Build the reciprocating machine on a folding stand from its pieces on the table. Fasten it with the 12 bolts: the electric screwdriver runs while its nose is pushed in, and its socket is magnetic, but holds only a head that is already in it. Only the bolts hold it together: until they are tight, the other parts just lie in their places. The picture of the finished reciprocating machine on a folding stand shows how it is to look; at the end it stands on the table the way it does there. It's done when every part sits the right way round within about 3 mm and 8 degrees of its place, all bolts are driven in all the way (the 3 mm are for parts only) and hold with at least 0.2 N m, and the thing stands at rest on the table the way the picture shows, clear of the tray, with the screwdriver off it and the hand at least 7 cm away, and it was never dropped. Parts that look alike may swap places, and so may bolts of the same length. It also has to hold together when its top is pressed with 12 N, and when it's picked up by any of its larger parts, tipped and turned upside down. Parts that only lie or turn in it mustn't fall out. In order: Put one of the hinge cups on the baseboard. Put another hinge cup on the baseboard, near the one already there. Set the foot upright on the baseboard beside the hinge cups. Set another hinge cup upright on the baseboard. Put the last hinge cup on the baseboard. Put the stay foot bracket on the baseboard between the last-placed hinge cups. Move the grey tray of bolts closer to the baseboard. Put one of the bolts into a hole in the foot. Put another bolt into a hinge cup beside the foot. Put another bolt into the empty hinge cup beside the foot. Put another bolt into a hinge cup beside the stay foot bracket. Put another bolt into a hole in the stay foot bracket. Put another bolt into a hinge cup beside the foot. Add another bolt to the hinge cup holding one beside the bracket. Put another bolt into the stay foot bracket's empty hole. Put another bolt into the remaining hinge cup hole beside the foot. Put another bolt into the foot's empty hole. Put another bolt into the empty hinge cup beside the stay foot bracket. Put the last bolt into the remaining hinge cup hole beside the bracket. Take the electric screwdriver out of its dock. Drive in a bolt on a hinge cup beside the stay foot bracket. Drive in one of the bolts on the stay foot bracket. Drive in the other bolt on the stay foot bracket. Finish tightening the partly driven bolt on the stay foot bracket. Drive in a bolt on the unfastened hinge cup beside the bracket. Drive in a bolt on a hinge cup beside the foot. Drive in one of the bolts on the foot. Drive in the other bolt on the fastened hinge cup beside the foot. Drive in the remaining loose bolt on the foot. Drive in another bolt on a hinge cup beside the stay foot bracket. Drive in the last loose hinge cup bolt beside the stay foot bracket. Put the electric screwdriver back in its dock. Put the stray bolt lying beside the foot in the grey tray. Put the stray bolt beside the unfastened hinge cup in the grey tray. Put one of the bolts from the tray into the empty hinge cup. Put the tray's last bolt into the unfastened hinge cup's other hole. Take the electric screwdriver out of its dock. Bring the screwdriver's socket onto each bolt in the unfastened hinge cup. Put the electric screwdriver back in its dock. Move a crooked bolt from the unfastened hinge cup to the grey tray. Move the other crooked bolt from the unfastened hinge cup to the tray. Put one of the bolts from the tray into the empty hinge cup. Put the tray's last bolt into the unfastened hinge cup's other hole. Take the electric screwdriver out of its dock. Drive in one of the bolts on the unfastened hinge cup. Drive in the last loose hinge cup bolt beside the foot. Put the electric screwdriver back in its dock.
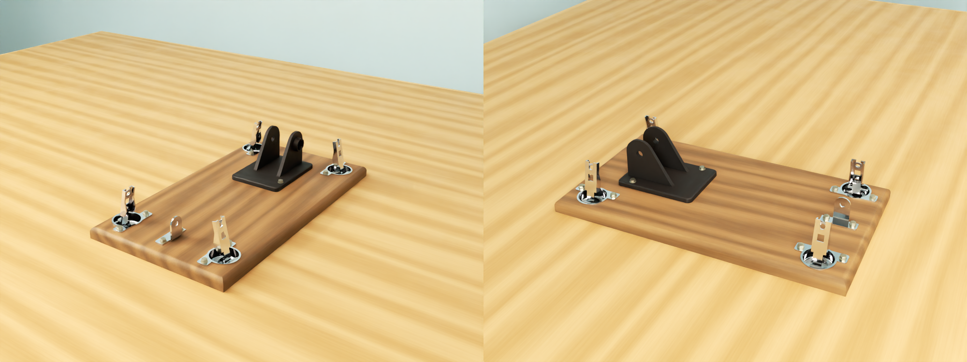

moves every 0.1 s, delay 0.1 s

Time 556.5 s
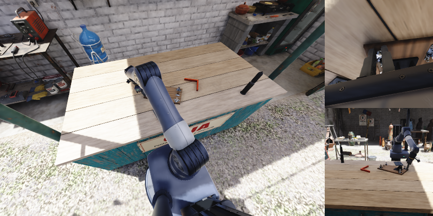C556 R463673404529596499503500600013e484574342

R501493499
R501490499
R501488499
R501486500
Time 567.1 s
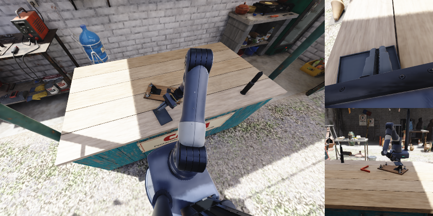C556 R492666362423550461450490586006e533561345

R500493516513487499500
R501493516513486499500
R501494515513486499500
R501495515513487499500
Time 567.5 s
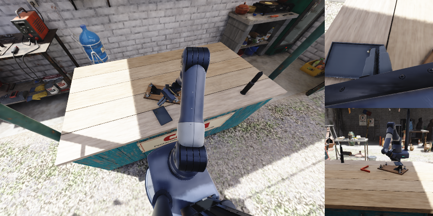C556 R492662370432559457434475571006e530559344

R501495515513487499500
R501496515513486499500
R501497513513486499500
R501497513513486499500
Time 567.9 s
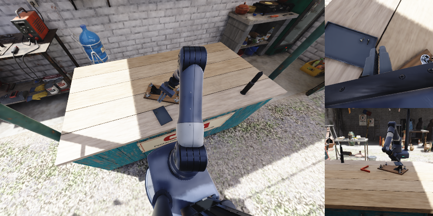C556 R492661376442569456421465550006e526558344

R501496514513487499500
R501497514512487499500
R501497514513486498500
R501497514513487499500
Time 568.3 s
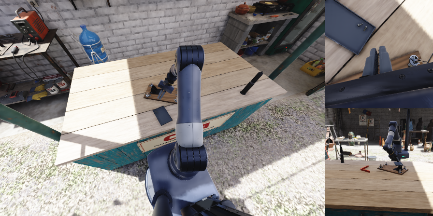C556 R492659383452578459412459525006e523558343

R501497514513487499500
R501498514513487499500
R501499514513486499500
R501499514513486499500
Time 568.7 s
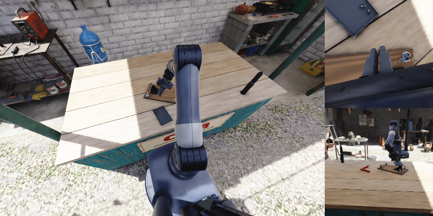C556 R493659389461586467409458498007e521556342

R501499514513487499500
R502498514513487499500
R502499514513486499500
R502499514512487499500
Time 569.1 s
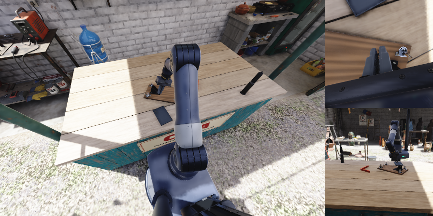C556 R493659395468592477412462471006e519555341

R502499514512487499500
R501500514513487499500
R501501515514486499500
R501500515513486499500
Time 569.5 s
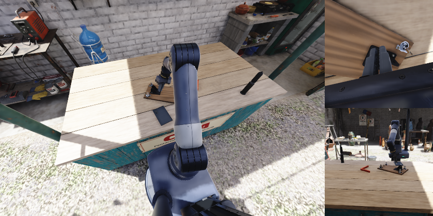C556 R494659402473596489420471448006e518554340

R501500515513487499500
R501501515513487499500
R502503515513487499500
R502503515512488499500
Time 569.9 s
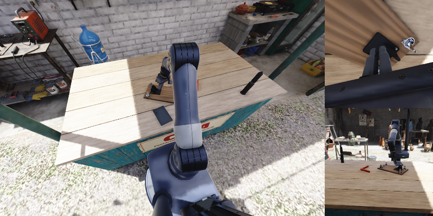C556 R494659409476597502432485428006e518554339

R501504514510490499500
R501506513508491499500
R501508510506494500500
R501510507503497500500
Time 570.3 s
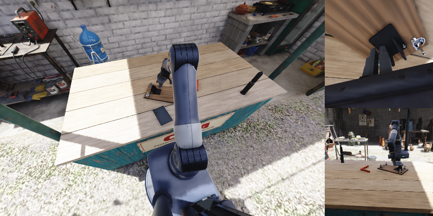C556 R495662415476596513445497416006e518555340

R501507503
R500503501
R500500499501500500500
R500499499
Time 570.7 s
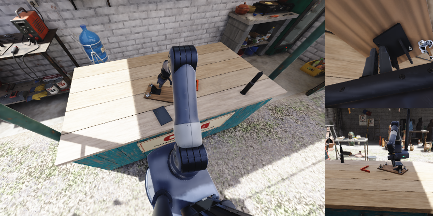C556 R495665418476596515448500415006e518557342

hold
hold
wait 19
R501501498
R501503498
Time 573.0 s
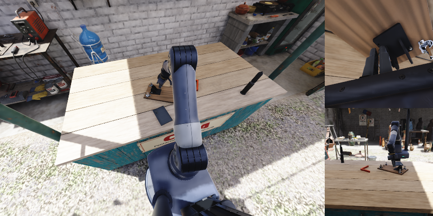C556 R495665418476596515448500415006e518557342

R501504499
R500504499
R500504499
R500504499
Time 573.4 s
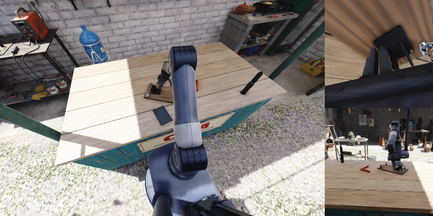C556 R495667417476596515448500415006e518558343

R501504500
R501503500
R500502499
R500501499
